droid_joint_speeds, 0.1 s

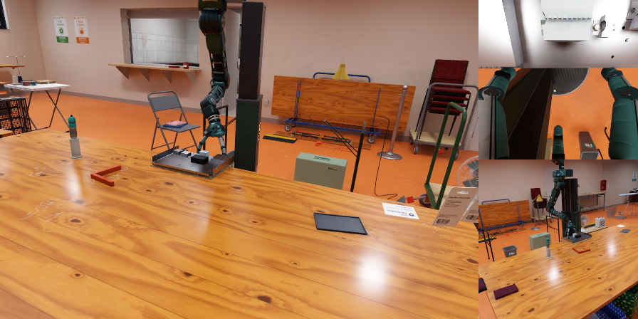R joints -87 -41 116 37 -52 116, 33 96 16, 0 0 -100, 70 -72 0, 148, tips 0 -83 153, 73 42 152, -73 42 152. Torso joints 753. Base. Camera -261 1491 494, 11 -93 -34, -99 -14 5

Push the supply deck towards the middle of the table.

[0.20, 0.17, -0.06, 0.02, -0.22, -0.10, 0.00, 0.000, 0.000, 0.000, 0.000, 0.000, 0.000, 0.000, 0.000, 0.000, 0.000, 0.000, 0.000, 0.00]
